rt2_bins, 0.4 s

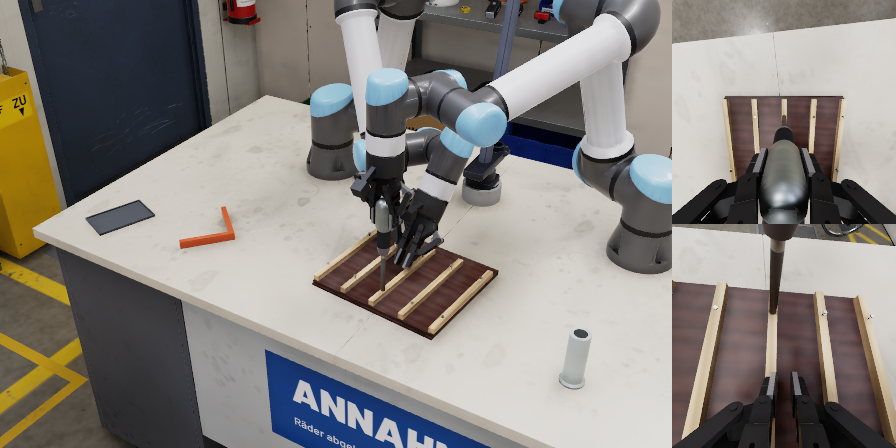R 406 -8 53, 50 -17 -85, -10 -99 14, 14. L 508 -6 213, 0 0 -100, -10 -100 0, 35. Camera 1658 631 1026, -71 -46 -54, -54 84 -2

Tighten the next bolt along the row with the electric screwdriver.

0 128 128 128 128 128 128 212 128 128 128 128 128 128 179
